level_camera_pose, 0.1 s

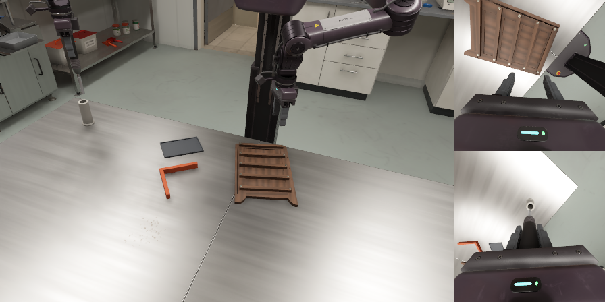R -536 427 1121, 1 100 1, -33 -1 94, 31. L 202 556 938, 0 100 0, -18 0 98, 60. Base. Camera 1490, 3 60 80, 100 -4 0
R366607530501600501467499594031 L551639485500600500482500598060 B500500500

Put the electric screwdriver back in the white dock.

R363608531500600501466499594000 L551639484
